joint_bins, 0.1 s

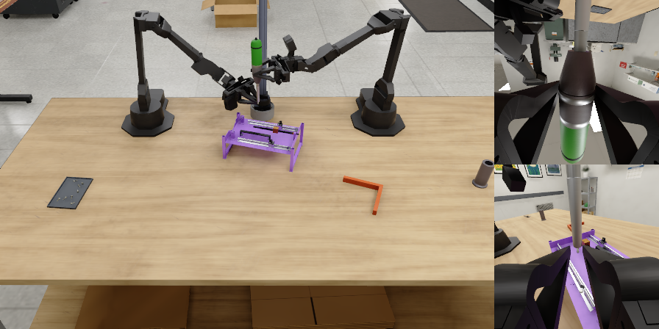R joints 94 5 130 -115 52 -41, 174 -27 166, 67 72 -20, 73 -68 0, 15. L joints 76 -2 120 -1 -28 -1, 182 -31 292, 23 -97 1, 97 23 3, 36. Camera 1519 -42 956, -78 -1 -63, -1 100 -1

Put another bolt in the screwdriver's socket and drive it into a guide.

132 124 131 133 130 127 57 128 128 128 128 128 128 101
